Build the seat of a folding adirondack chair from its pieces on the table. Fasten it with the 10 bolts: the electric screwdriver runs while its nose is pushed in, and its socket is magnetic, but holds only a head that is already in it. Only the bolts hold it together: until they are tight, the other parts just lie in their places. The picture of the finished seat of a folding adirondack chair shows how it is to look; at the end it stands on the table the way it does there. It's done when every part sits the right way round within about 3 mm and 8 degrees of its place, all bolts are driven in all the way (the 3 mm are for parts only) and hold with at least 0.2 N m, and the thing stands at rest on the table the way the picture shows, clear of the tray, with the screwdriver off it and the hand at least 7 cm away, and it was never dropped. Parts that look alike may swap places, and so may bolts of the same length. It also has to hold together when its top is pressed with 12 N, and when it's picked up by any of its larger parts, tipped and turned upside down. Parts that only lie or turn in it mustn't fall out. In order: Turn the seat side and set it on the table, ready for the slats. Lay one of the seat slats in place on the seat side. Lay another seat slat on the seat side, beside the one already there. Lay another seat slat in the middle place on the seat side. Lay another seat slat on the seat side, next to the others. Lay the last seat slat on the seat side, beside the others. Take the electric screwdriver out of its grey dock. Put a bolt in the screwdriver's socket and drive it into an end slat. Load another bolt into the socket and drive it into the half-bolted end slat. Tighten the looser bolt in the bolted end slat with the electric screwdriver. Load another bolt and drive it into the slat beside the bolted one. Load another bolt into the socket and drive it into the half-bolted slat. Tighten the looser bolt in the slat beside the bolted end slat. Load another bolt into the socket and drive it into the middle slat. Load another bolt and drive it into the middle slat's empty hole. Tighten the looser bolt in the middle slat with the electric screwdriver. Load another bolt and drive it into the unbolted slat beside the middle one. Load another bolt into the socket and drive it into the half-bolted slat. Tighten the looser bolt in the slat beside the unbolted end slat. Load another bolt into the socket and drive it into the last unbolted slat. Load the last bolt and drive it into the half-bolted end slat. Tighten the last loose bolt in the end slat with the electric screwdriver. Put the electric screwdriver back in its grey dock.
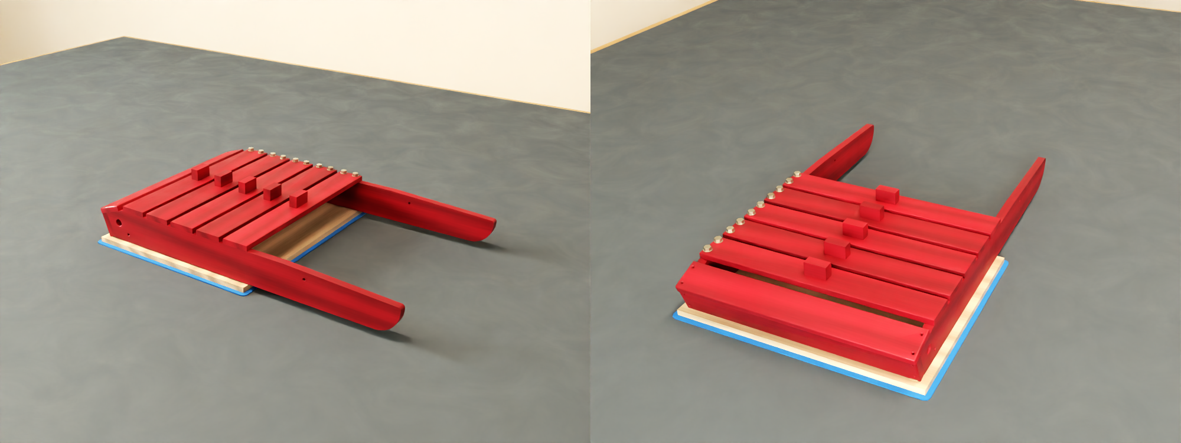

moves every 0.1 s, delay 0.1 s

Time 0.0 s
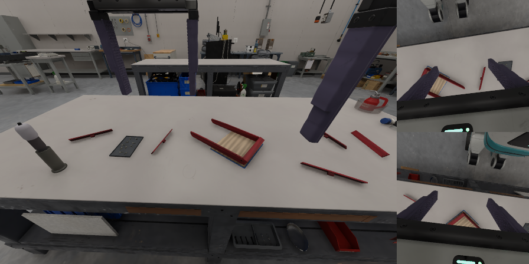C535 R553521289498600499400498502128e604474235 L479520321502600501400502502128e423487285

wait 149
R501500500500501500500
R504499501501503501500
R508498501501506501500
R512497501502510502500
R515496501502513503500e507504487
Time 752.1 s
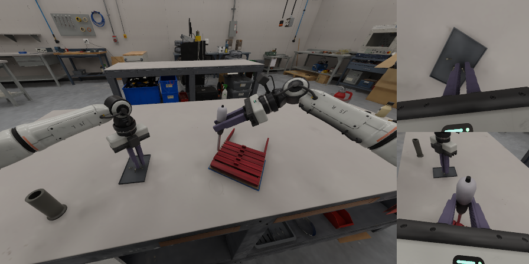C535 R518564363419555519522498598030e606544286 L436607350499600499568501573013e391543289

hold
hold
hold
hold
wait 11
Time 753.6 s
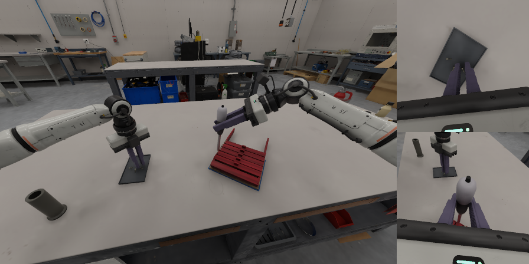C535 R518564363419555519522498598030e606544286 L436607350499600499568501573013e391543289

hold
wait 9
R500501499 L499502500
R499502499 L499505499
R499504499 L499506499
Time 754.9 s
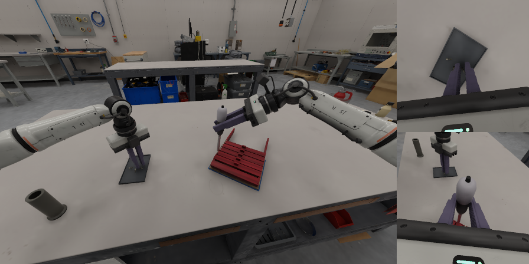C535 R518564362419555519522498598030e606544286 L435608350499600499568501573013e391544289

R500504499 L500505500
R500503500 L500504500
R499501500 L500504500500500500496
R499500499
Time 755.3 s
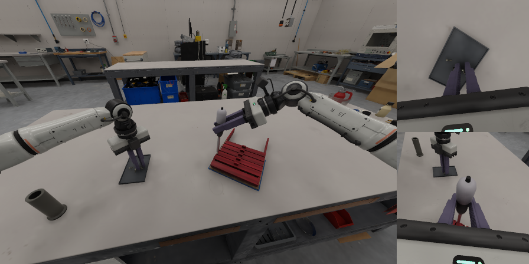C535 R517566362419555519522498598030e606545286 L435610349499600499568501573013e391545289

R500499497 L499501500500500500494
R502500498
R503500500
R502499502 L500501500
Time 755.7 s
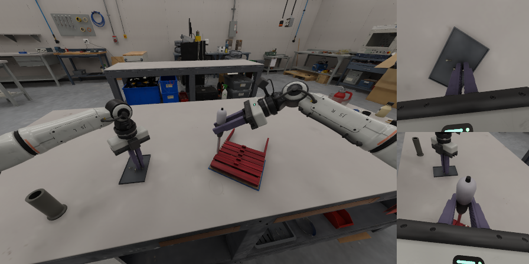C535 R518566362419555519522498598030e607545285 L435610349499600499568501573006e391545289

R501499503
R499499503
R498499502
R497499499
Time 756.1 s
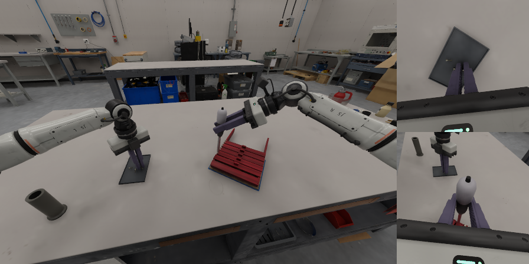C535 R518566363419555519522499598030e606545286 L435610349499600499568501573006e391545289

R498499497
R500500497
R502500497
R503500499 L500498500
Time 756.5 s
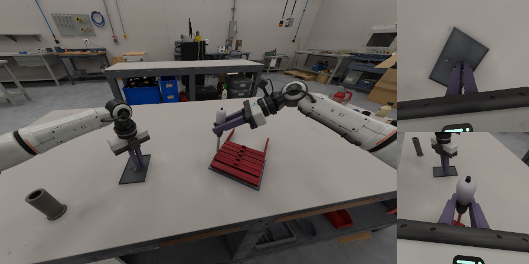C535 R517566362419555519522498598030e607545286 L435610349499600499568501573006e391545289

R503499501 L499494501
R501499503 L495492508
R499499503 L491494515
R499499503 L491500513
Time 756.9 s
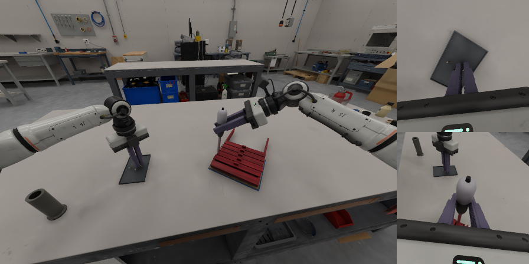C535 R518566362419555519522499598030e607545286 L434608352499600499568501573006e391544289

R499500501 L494506508
R499500499 L497507504
R499500498 L499505502500500500506
R500499498 L500502500
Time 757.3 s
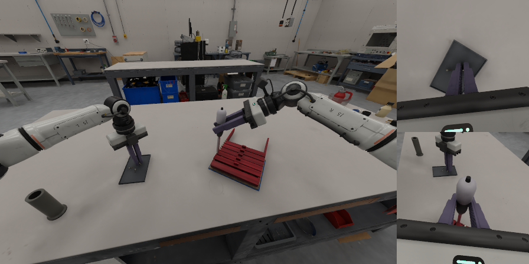C535 R518566363419555519522498598030e606545286 L432609355500600498568502573006e393544290

hold
hold
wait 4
L500499500
L502494498
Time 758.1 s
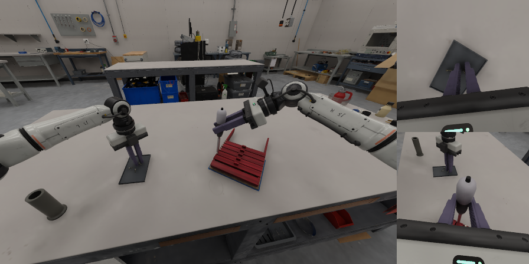C535 R518566362419555519522498598030e606545286 L431610355499600498568502573012e393544290

L505489495499500499503
L509491492
L511497489499500499500
L507500492
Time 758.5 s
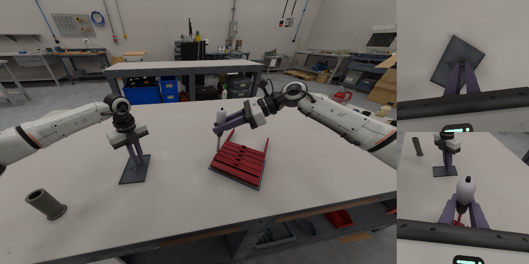C535 R518566362419555519522498598030e606545286 L434607352500600498568501573012e393543290

L502501497500500500495
hold
hold
hold
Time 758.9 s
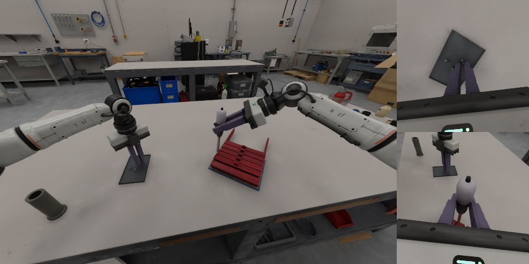C535 R518566362419555519522498598030e606545286 L436607351501600498568501573010e392544290

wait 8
R500500500
R501501500
R501502500
R501503500
R500502500
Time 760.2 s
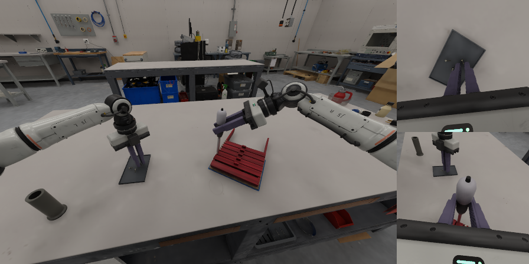C535 R518567362419555519522498598030e607546286 L436607351501600497568501573011e392544290

R499502500
R499502499
R500502497
R501502498
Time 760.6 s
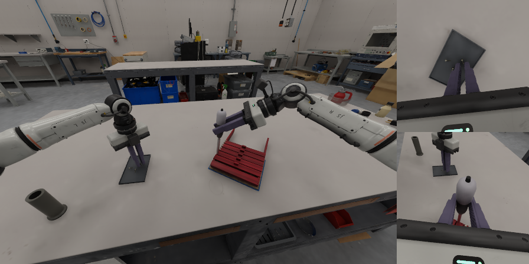C535 R518567362419555519522498598030e607546286 L436607351501600497568501573011e392544290

R502502499
R502502501
R502502503
R500502503
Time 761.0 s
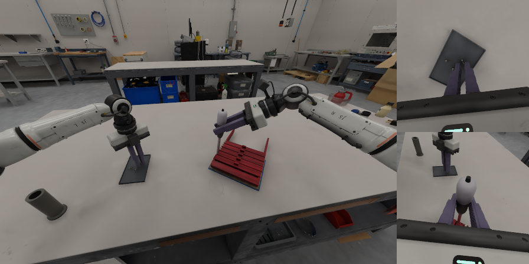C535 R518567362418554519522498598030e607546285 L436607351501600497568501573011e392544290

R498502502
R497502500
R498501497501500500500
R500501496
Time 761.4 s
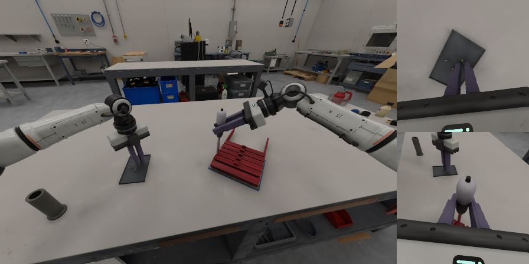C535 R518567363419555519522499598030e606546286 L436607351501600497568501573011e392544290

R502501497
R501502499
R499502501
R499502502
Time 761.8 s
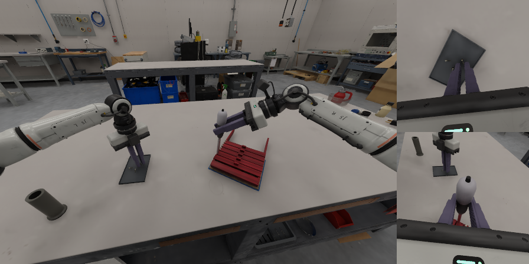C535 R518567362418554520522497598030e608547285 L436607351501600497568501573011e392544290

hold
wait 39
R500502500
R500505500
R500508500
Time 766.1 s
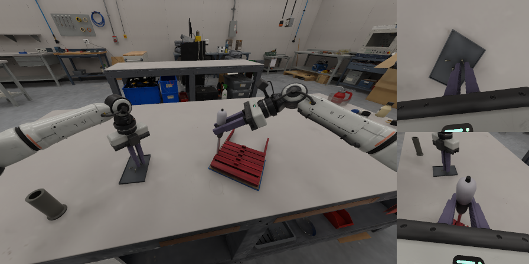C535 R518567362419555519522498598030e607546286 L436607351501600497568501573011e392544290

hold
hold
hold
hold
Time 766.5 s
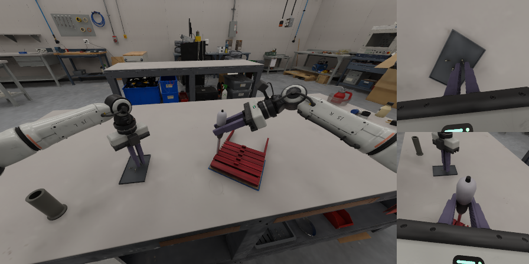C535 R518568362418555519522498598030e607547285 L436607351501600498568501573011e392544290

hold
hold
hold
hold
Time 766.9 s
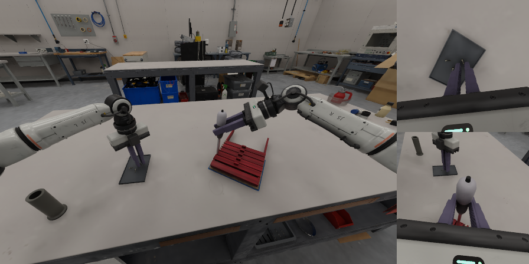C535 R518568362418555519522498598030e607547285 L436607351501600497568501573011e392544290

hold
hold
hold
hold
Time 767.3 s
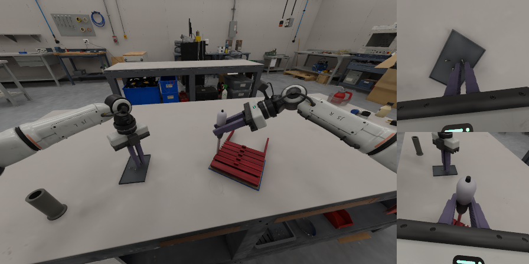C535 R518568362418555519522498598030e607547285 L436607351501600497568501573011e392544290

hold
R500505501
hold
hold
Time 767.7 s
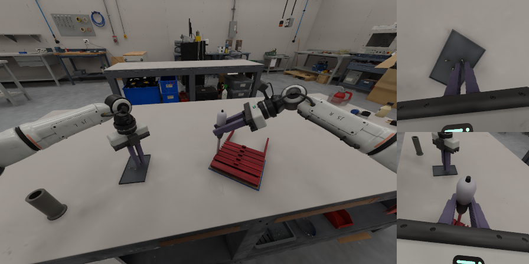C535 R518568362418555519522498598030e607547286 L436607351501600498568501573011e392544290

hold
hold
hold
R499504500
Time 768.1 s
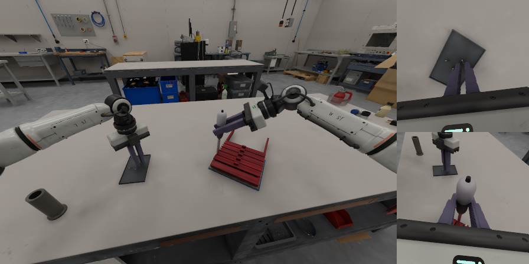C535 R518568362418555519522498598030e607547286 L436607351501600497568501573011e392544290

R499503500
R500501500
R500500500
R500500500
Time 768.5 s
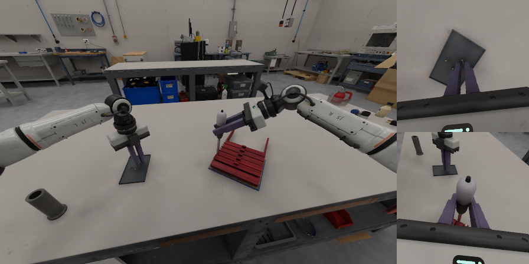C535 R518568362419555519522498598030e607547286 L436607351501600497568501573011e392544290

hold
hold
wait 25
R498501500500500498500 L500499499500502500500
R495502500500500496500 L499497497500505500500
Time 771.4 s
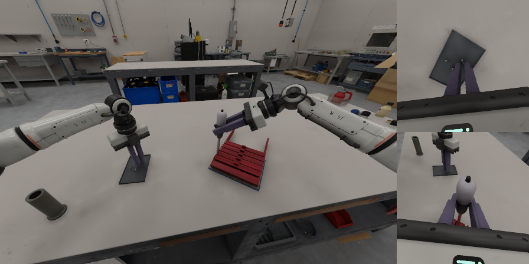C535 R518568362419555519522498598030e607547285 L436607351501600497568501573011e392544290

R491504500500500492500 L497496493500511500500
R487506500499500487500 L496497487499519500500
R484507500500500483500 L495499484499525500500
R483509500500500482500 L495502484500527500500
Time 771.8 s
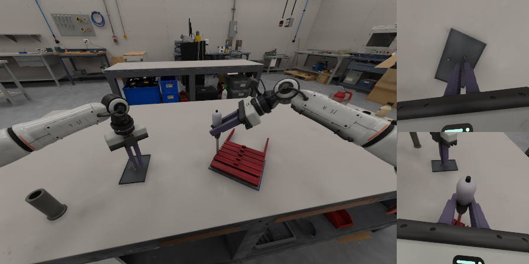C535 R514569362426564519521496598030e603542289 L435605348500600497580502560011e390543288

R484510500499500483500 L496504486500522500500
R485510501499500484500 L498503491499514500500
R488508500500500487500 L499502496499507500500
R492503500500501492500 L500501499500503500500
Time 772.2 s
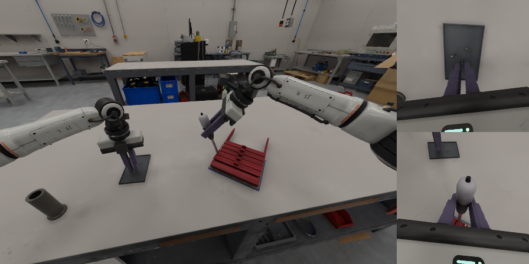C535 R506571362446582519519491598030e590532296 L433606342499600497595502531011e386543284

R496496500500502497500
R497486501500502500500
R496478501502507500500
R496475503503516501500
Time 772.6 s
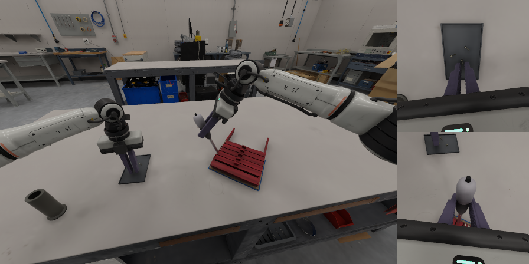C535 R503570362453586520520489597030e586529297 L433607342499600497596502529011e386544284

R497475505505524502500
R497478506506529504500
R496480506507532506500e503476493
R497481506508534508500
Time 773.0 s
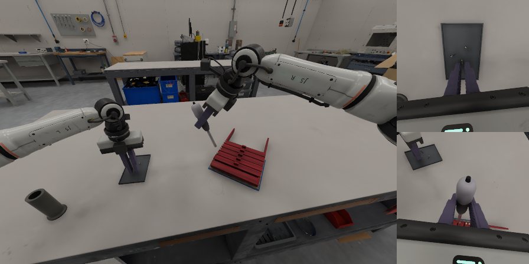C535 R502561363459583537546484587030e587521295 L433607342499600497596502529011e386544284

R496481506510533510500
R496481507511532512500
R496481506511530513500
R495481505511527514500
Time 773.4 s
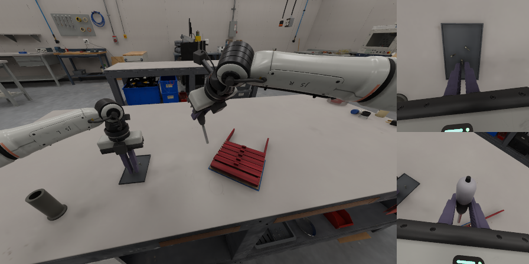C535 R501552365477570568588485546030e585512293 L433607342499600497596502529011e386544284

R495484504510522512500
R497488503507515509500
R498493502504508505500
R499496501502503502500
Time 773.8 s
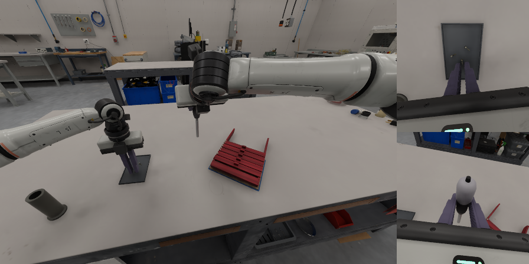C535 R499546366491556582599497513030e577510295 L433607342499600497596502529011e386544284

hold
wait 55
L500501499500499500500
L500503499
L500505500
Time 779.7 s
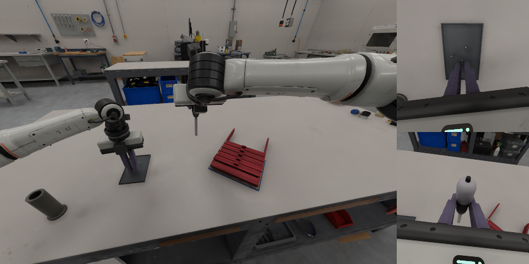C535 R498546366492555583599499511030e576510295 L433607342499600497596502529011e386544284

L499506500
L499506500
L500505500500499500500
L500503500
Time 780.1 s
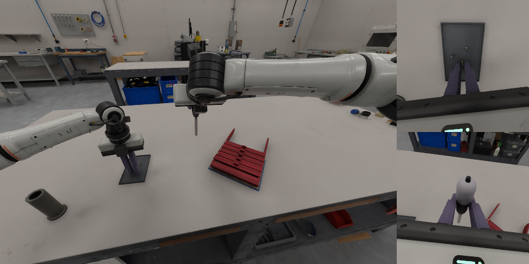C535 R498546366492555583599499511030e576510295 L433609342499600497595502530011e386545284

hold
L500501500500500500503
hold
L500501500500500500496
R500500500
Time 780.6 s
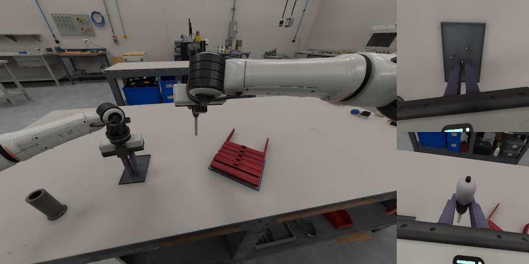C535 R498546366492555583599499511030e576510295 L433610342499600497595502531013e386545284

hold
hold
hold
hold
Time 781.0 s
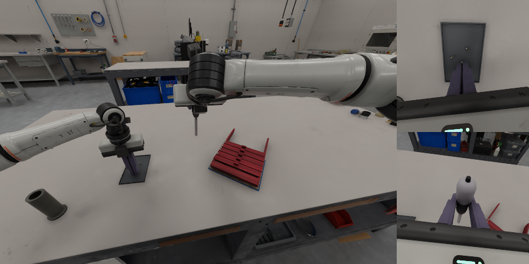C535 R498546366492555583599499511030e576510295 L433610342499600497595502531003e386545284

L500501499500500500495
hold
hold
hold
hold
